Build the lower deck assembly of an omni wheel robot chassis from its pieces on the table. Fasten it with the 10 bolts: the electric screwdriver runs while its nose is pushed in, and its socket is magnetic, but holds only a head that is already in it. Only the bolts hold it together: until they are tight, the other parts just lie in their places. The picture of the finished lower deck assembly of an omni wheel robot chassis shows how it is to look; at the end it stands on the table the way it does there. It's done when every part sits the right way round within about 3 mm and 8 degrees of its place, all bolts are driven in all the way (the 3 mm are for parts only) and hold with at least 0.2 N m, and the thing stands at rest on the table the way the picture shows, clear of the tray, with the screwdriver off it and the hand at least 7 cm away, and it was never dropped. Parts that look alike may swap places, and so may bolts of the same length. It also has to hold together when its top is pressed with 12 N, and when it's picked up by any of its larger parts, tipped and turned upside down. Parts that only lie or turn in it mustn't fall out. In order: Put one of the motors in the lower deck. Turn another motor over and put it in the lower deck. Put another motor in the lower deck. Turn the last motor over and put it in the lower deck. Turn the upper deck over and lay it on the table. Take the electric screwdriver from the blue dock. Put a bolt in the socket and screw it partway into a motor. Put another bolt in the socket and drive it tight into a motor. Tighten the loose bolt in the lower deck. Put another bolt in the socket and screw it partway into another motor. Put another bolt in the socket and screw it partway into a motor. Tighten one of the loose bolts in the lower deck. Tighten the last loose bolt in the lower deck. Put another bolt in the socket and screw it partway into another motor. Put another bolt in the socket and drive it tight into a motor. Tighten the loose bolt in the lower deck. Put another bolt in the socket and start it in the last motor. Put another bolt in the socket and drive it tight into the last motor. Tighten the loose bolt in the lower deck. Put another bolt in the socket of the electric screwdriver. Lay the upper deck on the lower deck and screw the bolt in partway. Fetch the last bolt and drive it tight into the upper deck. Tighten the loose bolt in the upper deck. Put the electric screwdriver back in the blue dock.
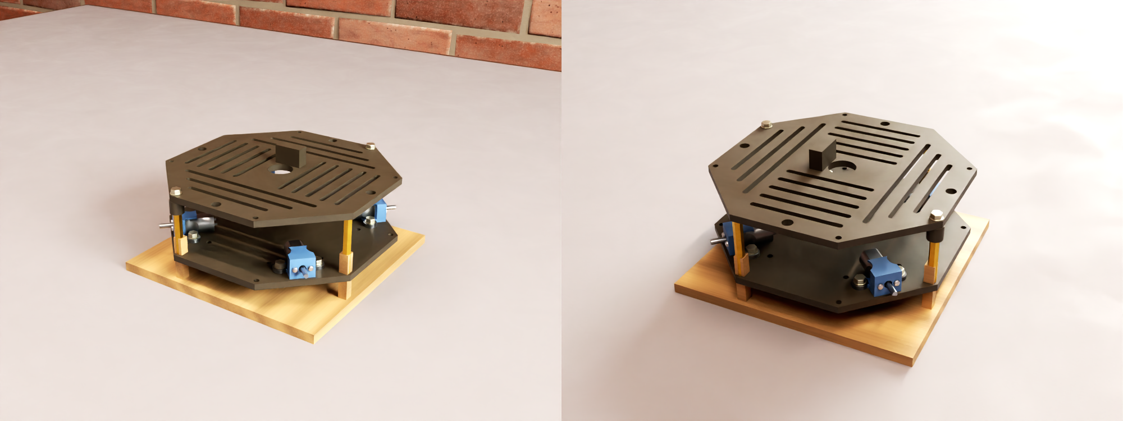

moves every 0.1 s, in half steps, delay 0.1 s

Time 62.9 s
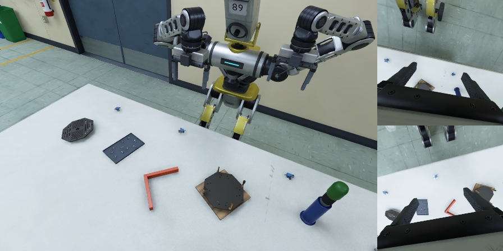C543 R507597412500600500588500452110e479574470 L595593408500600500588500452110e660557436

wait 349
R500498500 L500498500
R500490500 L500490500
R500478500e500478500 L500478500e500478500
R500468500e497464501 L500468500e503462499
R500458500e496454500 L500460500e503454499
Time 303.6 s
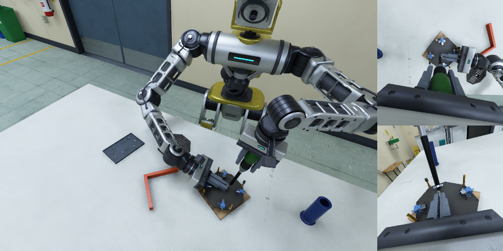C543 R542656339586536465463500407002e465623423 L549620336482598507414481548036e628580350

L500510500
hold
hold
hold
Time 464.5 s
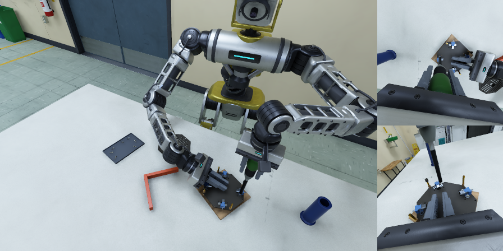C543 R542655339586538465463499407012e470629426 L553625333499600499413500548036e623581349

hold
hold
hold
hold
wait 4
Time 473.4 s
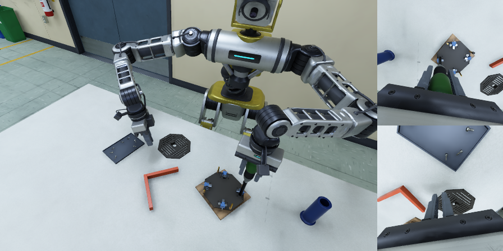C543 R468650385522597490501510599010e437590460 L553628333499600499413500548036e623583350

R470502519510530506503
R470500519510530506497
R470500519509528508500
R470502519508528510500
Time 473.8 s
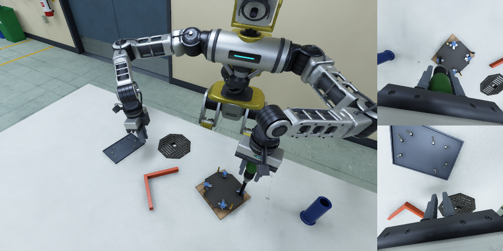C543 R462651389516598492521504598013e437589463 L553628333499600499413500548036e623583350

R472502520508530507496
R472500520508530507500
R471502517507530509500
R474506517507530509500
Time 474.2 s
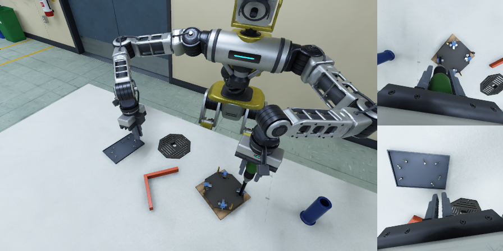C543 R456651393509600495542500591009e437587466 L553628333499600499413500548036e623583350

R484514511505524508500
R493522503501514505500
R500522500501506503500
R500516500
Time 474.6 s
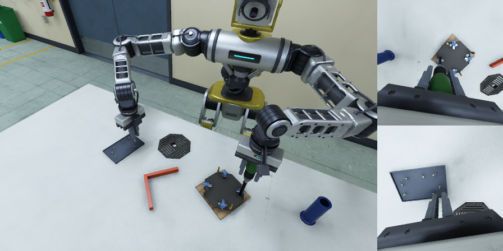C543 R452654395503600497558500582009e437587467 L553628333499600499413500548036e623583350

hold
R500502500
hold
hold
Re508534507 Le496522502
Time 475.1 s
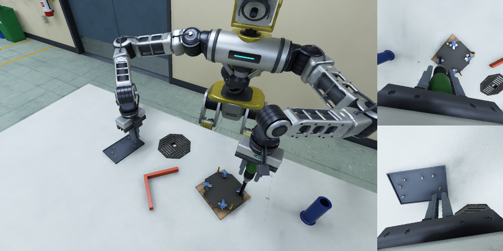C543 R452656395502600498558500581009e437588466 L553628333499600499413500548036e623583350

hold
hold
hold
hold
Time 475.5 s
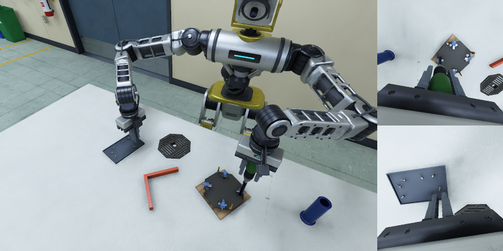C543 R452656396502600498558500581009e438592467 L553628333499600499413500548036e623586350

hold
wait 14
R500504500
R500516500
R502528501501502498500
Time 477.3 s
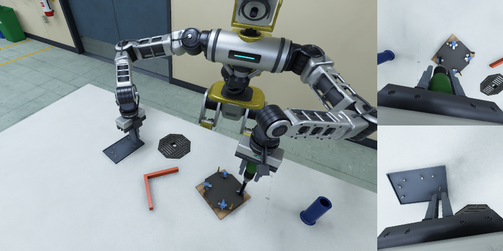C543 R452657395502600498558500581009e438592467 L553628333499600499413500548036e623586350

R502528501
R500522500
R500518500
R500516500
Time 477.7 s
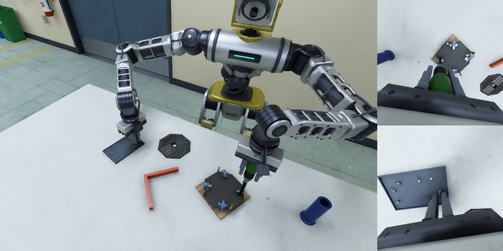C543 R452662395503600498559500581009e438594467 L553628333499600499413500548036e623586350

hold
R500504500500500500497
hold
hold
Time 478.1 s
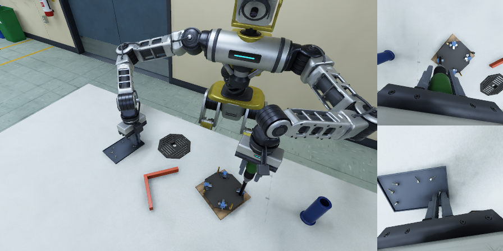C543 R452663395503600498559500581003e439595466 L553628333499600499413500549036e623586350

R501504503500500500497
hold
hold
R499504502500500500506
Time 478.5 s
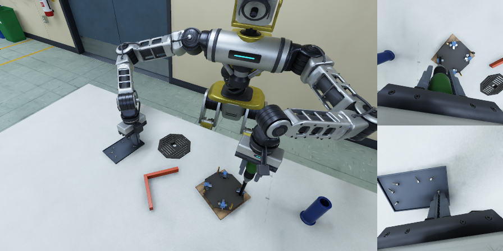C543 R452663395503600498559500581002e439594466 L553628333499600499413500549036e623586350

hold
hold
hold
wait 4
Re503514502
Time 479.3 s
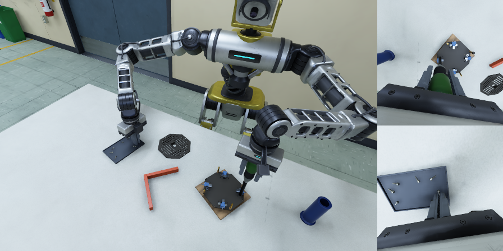C543 R452663395503600497559501581002e439594467 L553628333499600499413500548036e623586350

hold
hold
hold
hold
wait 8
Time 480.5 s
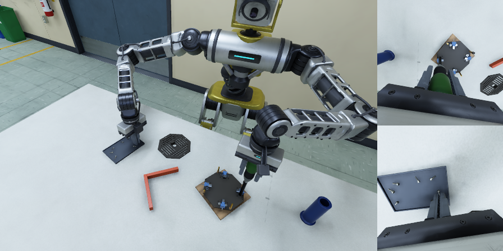C543 R452663395503600497559501581002e439596467 L553628333499600499413500548036e623586350

hold
hold
hold
hold
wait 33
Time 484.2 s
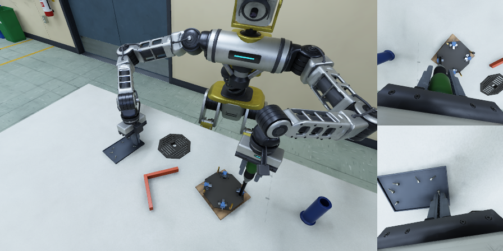C543 R452663395503600497559501581002e439596467 L553628333499600499413500548036e623586350

hold
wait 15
R501502503502500501508
R501488503
R503472499501498498500
